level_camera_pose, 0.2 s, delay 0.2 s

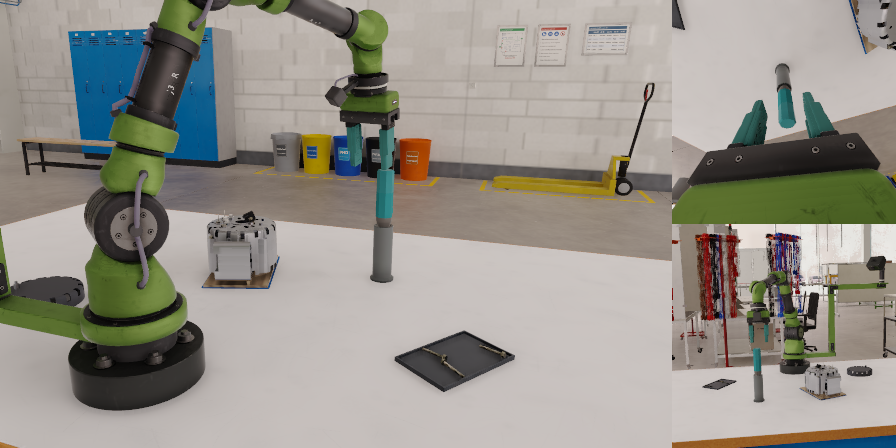R 66 132 940, 7 98 16, -86 -2 50, 51. Camera 383, 0 26 97, 100 -1 0
R516533485507598516414498550051

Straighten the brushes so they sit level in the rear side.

R502538490504600508424498565044
